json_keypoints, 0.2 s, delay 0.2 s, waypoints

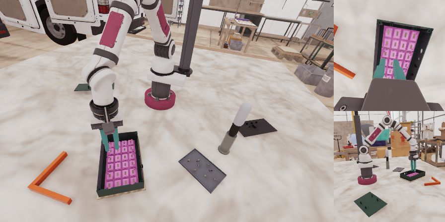R 420 -51 844, 3 1 -100, -51 86 -1, 18. Camera 697 155 1258, -78 -12 -62, -23 97 10
{"arm": {"points": [415.7, -52.4, 963.8, 429.2, -67.1, 844.0, 410.0, -34.6, 843.8]}}

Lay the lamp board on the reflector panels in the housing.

{"arm": {"points": [408.4, 27.4, 1003.9, 424.8, 18.9, 884.0, 396.9, 39.7, 883.8]}}
